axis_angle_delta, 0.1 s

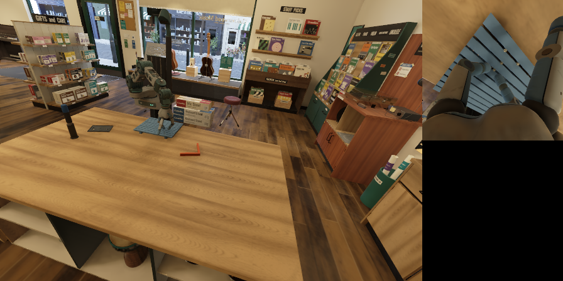R 473 388 53, 0 0 -100, 2 -100 0, 18, tips 0 -19 157, 124 0 138, 0 18 158, -123 0 138. Base. Camera 1580 959 695, -84 -16 -51, -24 96 10

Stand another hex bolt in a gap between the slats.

position: -1.1 0.0 0.8; rotation: -0.82 0.51 0.25 0.1; gripper: 1.8; thumb: 0.0 0.0 0.0; index: 0.0 0.0 -0.1; middle: 0.0 0.0 0.0; ring: 0.0 0.0 0.0
base: 0.0 0.0 0.0
